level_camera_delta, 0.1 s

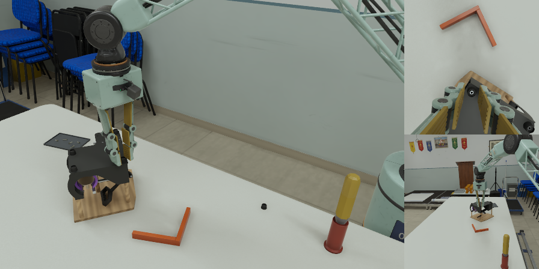R -211 509 781, 0 100 0, -71 0 -70, 27. Base. Camera 1461, 1 49 87, 100 -2 0

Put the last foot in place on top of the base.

R500497500500500500500 B500500500
